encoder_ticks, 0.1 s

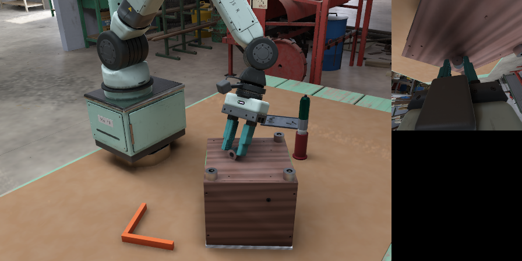R joints -2 35 4 111 -42 45 -51, 451 -83 210, 0 -44 -90, 100 0 0, 33. Camera 890 -694 634, -61 66 -45, 75 66 -4
2020,2448,2095,3308,1574,2566,1464,33

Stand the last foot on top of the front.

2166,2424,2186,3313,1698,2509,1299,33
